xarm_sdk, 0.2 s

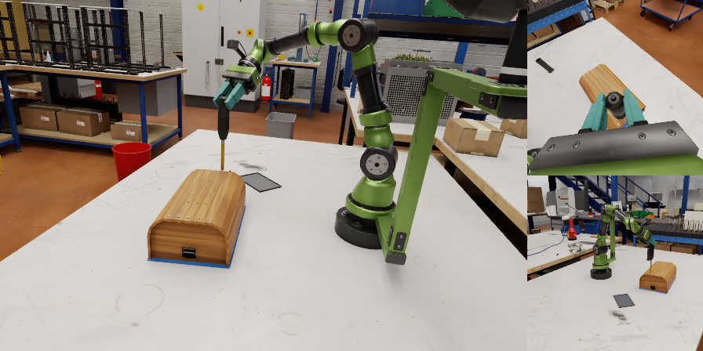R 428 -36 320, 32 72 -61, 91 -41 0, 31. Camera 163 890 493, 14 -92 -37, -98 -18 7
arm.set_servo_cartesian([428.0, -36.4, 319.7, -179.9, -52.2, 66.0])
arm.set_gripper_position(279)

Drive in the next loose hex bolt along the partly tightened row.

arm.set_servo_cartesian([427.9, -35.4, 315.7, -179.6, -52.0, 65.9])
arm.set_gripper_position(0)
